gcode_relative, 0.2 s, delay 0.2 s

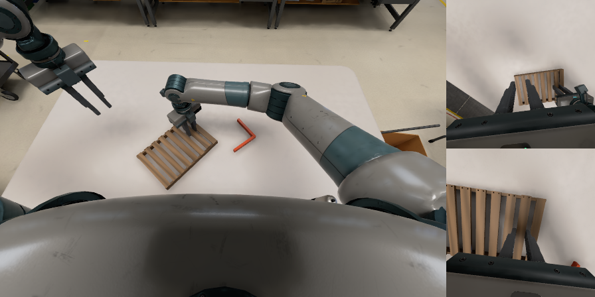R 503 160 55, 0 0 -100, 75 -67 0, 24. L 443 400 293, 0 0 -100, 75 -66 0, 28. Base. Camera 116 5 708, 42 1 -91, 2 -100 0

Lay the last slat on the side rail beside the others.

T1 G91 G1 X0.9 Y0.0 Z-5.2 A0.0 B0.0 C0.0 S22.3
